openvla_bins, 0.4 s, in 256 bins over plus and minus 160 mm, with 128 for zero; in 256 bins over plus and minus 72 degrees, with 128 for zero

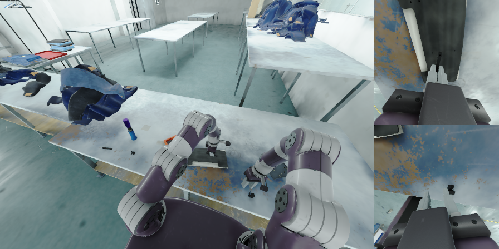R 345 347 714, -16 80 58, 99 13 10, 34. L 174 200 863, 10 69 71, 37 -69 62, 6. Base. Camera 835, 0 -70 -71

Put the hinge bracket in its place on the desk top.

151 158 122 120 146 130 92 141 151 143 126 105 117 0 128 128 128
